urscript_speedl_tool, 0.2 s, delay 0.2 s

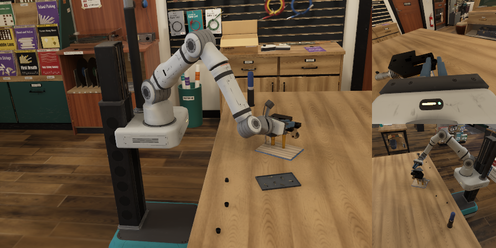R 374 586 1378, 81 22 55, 56 1 -83, 15. Base. Camera 758, -3 38 93, 100 7 0

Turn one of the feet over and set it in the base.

speedl(in_tool([-0.031, 0.000, 0.007, 0.00, 0.00, 0.00]), a=5)
rq_move(254)
set_base([0.000, 0.000, 0.00])
